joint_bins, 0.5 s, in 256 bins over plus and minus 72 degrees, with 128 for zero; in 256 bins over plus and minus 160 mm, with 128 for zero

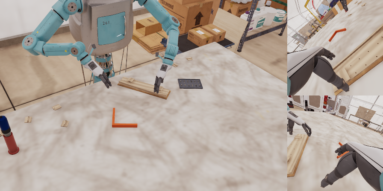R joints 11 56 -16 128 46 -60 50, 438 -231 126, 1 40 -92, 100 1 1, 96, tips 16 -11 123, 21 104 125, 4 104 125. L joints 61 26 -66 75 70 -48 -19, 572 66 52, 3 -6 -100, -53 84 -7, 96, tips 15 10 124, 21 -104 125, 4 -104 125. Torso joints 291. Base. Camera 1546 -823 1060, -60 48 -64, 58 81 6

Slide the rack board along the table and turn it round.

122 134 133 121 136 138 121 255 128 128 128 128 128 128 128 128 128 124 125 128 120 130 133 121 255 128 128 128 128 128 128 128 128 128 128 128 128 128
